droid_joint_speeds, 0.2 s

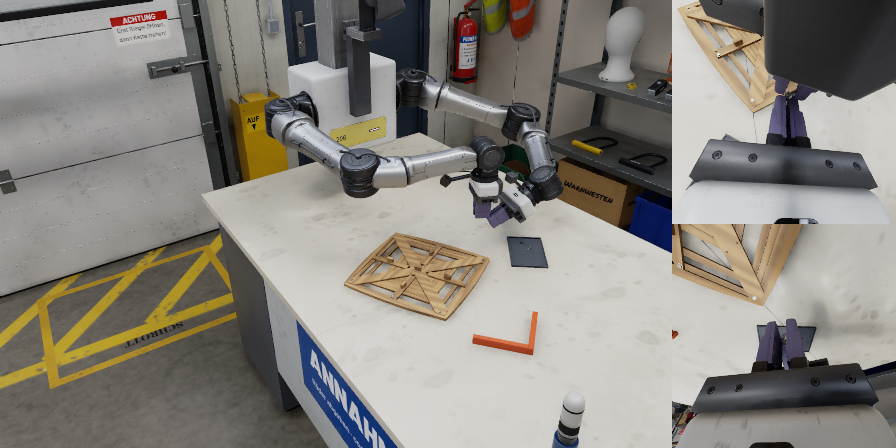R joints 81 -2 -81 70 -101 95 7, 548 104 134, 0 0 -100, -89 45 0, 10. L joints 72 40 -84 78 139 -67 -87, 561 136 104, -25 -83 -50, -96 29 0, 2. Torso joints 236. Base. Camera 1524 -851 896, -77 40 -51, 49 87 -6

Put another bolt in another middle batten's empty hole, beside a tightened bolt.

[0.00, 0.00, 0.00, 0.00, 0.00, 0.00, 0.00, 1.00, 0.00, 0.00, 0.00, 0.00, 0.00, 0.00, 0.00, 1.00, 0.000, 0.000, 0.000, 0.00]
